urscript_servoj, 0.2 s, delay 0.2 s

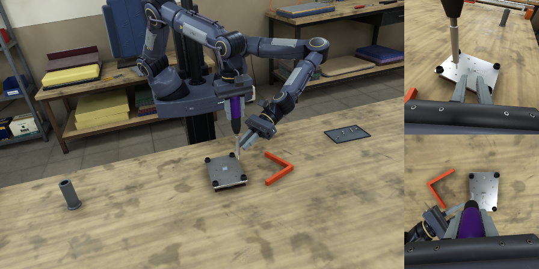R joints -29 54 -6 61 -14 74 30, 565 6 247, 0 0 -100, 0 -100 0, 32. L joints 50 78 55 102 -29 16 -76, 515 42 91, 30 -85 -44, -94 -34 1, 18. Torso joints 535. Base. Camera 1398 -246 688, -85 14 -50, 23 97 -12
servoj([-0.5023, 0.9475, -0.0978, 1.0611, -0.2518, 1.2915, 0.5234]) # right
rq_move(181) # right
servoj([0.8729, 1.3619, 0.9519, 1.7776, -0.5017, 0.2871, -1.3336]) # left
rq_move(214) # left
set_torso([0.535])
set_base([0.000, 0.000, 0.0000])

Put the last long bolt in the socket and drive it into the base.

servoj([-0.4604, 0.9917, -0.1041, 1.0546, -0.2567, 1.2378, 0.4946]) # right
rq_move(255) # right
servoj([0.4645, 1.1861, 0.6440, 1.6915, -0.4542, 0.1952, -1.0737]) # left
rq_move(232) # left
set_base([0.000, 0.000, 0.0001])
